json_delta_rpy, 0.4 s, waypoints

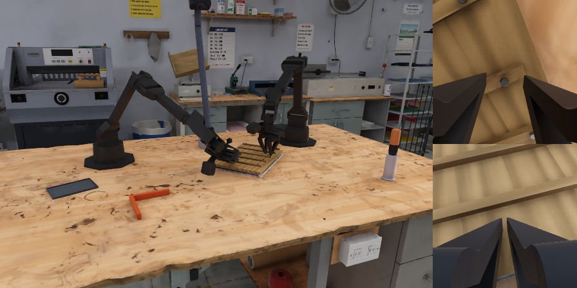R 330 -5 796, -37 65 -67, 87 49 0, 4. L 292 173 805, 0 0 -100, 97 25 0, 28. Camera 1417 -471 1230, -90 33 -29, 34 94 1

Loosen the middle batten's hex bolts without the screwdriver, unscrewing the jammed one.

{"right": {"position": {"x": 0.1, "y": -0.2, "z": 0.0}, "rotation": {"roll": 0.0, "pitch": 0.0, "yaw": 0.1}}, "left": {"position": {"x": -0.2, "y": 0.2, "z": 0.0}, "rotation": {"roll": 0.2, "pitch": 0.1, "yaw": -46.2}}}
